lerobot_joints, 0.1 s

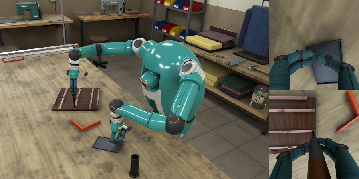R joints 66 67 -36 102 77 -98 -21, 511 -300 147, 10 1 -99, 44 90 5, 19, tips 0 -19 143, 12 16 145, -12 19 145. L joints 68 48 -57 105 -108 92 92, 431 137 19, -8 -4 -100, 90 43 -8, 6, tips 0 12 129, 12 -11 130, -12 -11 131. Torso joints 443. Base. Camera 951 1044 890, -49 -73 -47, -84 54 5
{"right_j1.pos": 65.8, "right_j2.pos": 67.0, "right_j3.pos": -36.0, "right_j4.pos": 101.8, "right_j5.pos": 76.7, "right_j6.pos": -97.6, "right_j7.pos": -20.6, "right_grip.pos": 15, "right_thumb_x.pos": 0.0, "right_thumb_y.pos": -18.6, "right_thumb_z.pos": 143.0, "right_index_x.pos": 11.5, "right_index_y.pos": 15.7, "right_index_z.pos": 144.8, "right_middle_x.pos": -11.5, "right_middle_y.pos": 19.1, "right_middle_z.pos": 145.3, "left_j1.pos": 68.0, "left_j2.pos": 48.3, "left_j3.pos": -56.9, "left_j4.pos": 104.9, "left_j5.pos": -108.4, "left_j6.pos": 91.6, "left_j7.pos": 91.8, "left_grip.pos": 5, "left_thumb_x.pos": 0.0, "left_thumb_y.pos": 12.3, "left_thumb_z.pos": 129.4, "left_index_x.pos": 11.5, "left_index_y.pos": -11.1, "left_index_z.pos": 130.2, "left_middle_x.pos": -11.5, "left_middle_y.pos": -11.2, "left_middle_z.pos": 130.5, "t1.pos": 442.9, "forward.pos": 0.0, "left.pos": 0.0, "turn_left.pos": 0.0}

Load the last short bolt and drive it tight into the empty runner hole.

{"right_j1.pos": 64.9, "right_j2.pos": 66.6, "right_j3.pos": -36.6, "right_j4.pos": 101.5, "right_j5.pos": 76.0, "right_j6.pos": -96.5, "right_j7.pos": -20.9, "right_grip.pos": 3, "right_thumb_x.pos": 0.0, "right_thumb_y.pos": 8.4, "right_thumb_z.pos": 129.3, "right_index_x.pos": 11.5, "right_index_y.pos": -5.4, "right_index_z.pos": 135.5, "right_middle_x.pos": -11.5, "right_middle_y.pos": -3.1, "right_middle_z.pos": 136.3, "left_j1.pos": 67.8, "left_j2.pos": 48.4, "left_j3.pos": -57.0, "left_j4.pos": 104.8, "left_j5.pos": -108.6, "left_j6.pos": 91.4, "left_j7.pos": 91.6, "left_grip.pos": 5, "left_thumb_x.pos": 0.0, "left_thumb_y.pos": 12.1, "left_thumb_z.pos": 129.3, "left_index_x.pos": 11.5, "left_index_y.pos": -11.2, "left_index_z.pos": 130.2, "left_middle_x.pos": -11.5, "left_middle_y.pos": -11.3, "left_middle_z.pos": 130.5, "t1.pos": 442.0, "forward.pos": 0.0, "left.pos": -0.1, "turn_left.pos": 0.0}
